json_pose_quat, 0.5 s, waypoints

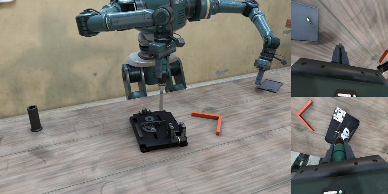R 497 -209 263, 1 0 -100, 50 -87 0, 30. L 358 413 62, 8 -28 -96, 48 -83 28, 4. Base. Camera 1364 -634 655, -82 34 -45, 38 92 0
{"right": {"position": [0.497, -0.209, 0.263], "rotation": [0.001, 0.966, 0.258, 0.006], "gripper": 0.030}, "left": {"position": [0.358, 0.413, 0.062], "rotation": [0.146, 0.957, 0.251, 0.004], "gripper": 0.004}, "base": [0.000, 0.000, 0.000]}

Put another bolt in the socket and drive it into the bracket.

{"right": {"position": [0.463, -0.109, 0.303], "rotation": [0.000, 0.966, 0.258, 0.007], "gripper": 0.000}, "left": {"position": [0.366, 0.302, 0.082], "rotation": [0.297, 0.951, -0.014, 0.091], "gripper": 0.000}}
